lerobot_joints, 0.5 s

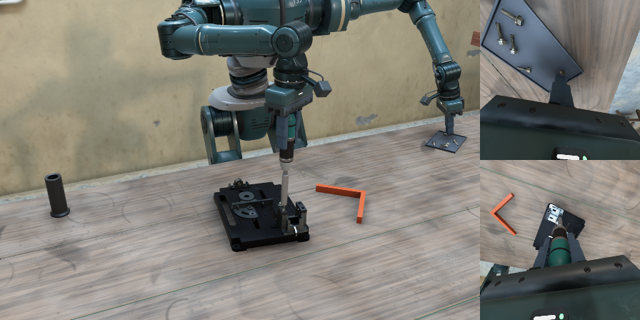R joints 93 28 -85 63 -91 97 5, 589 -207 253, 0 0 -100, 50 -87 0, 30. L joints 18 97 -62 97 -105 42 -101, 290 590 24, 9 20 -98, -91 42 -1, 0. Torso joints 396. Base. Camera 1364 -634 655, -82 34 -45, 38 92 0
{"right_j1.pos": 92.7, "right_j2.pos": 28.2, "right_j3.pos": -84.8, "right_j4.pos": 62.8, "right_j5.pos": -90.9, "right_j6.pos": 96.8, "right_j7.pos": 4.9, "right_grip.pos": 27, "left_j1.pos": 18.0, "left_j2.pos": 96.7, "left_j3.pos": -61.7, "left_j4.pos": 97.4, "left_j5.pos": -105.0, "left_j6.pos": 42.2, "left_j7.pos": -100.6, "left_grip.pos": 0, "t1.pos": 396.3, "forward.pos": 0.0, "left.pos": 0.0, "turn_left.pos": 0.0}

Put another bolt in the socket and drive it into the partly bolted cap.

{"right_j1.pos": 92.0, "right_j2.pos": 27.9, "right_j3.pos": -85.1, "right_j4.pos": 62.4, "right_j5.pos": -91.3, "right_j6.pos": 96.0, "right_j7.pos": 4.6, "right_grip.pos": 0, "left_j1.pos": 17.7, "left_j2.pos": 95.9, "left_j3.pos": -62.0, "left_j4.pos": 96.7, "left_j5.pos": -105.0, "left_j6.pos": 42.0, "left_j7.pos": -100.8, "left_grip.pos": 0, "t1.pos": 395.9, "forward.pos": 0.0, "left.pos": -0.2, "turn_left.pos": 0.0}
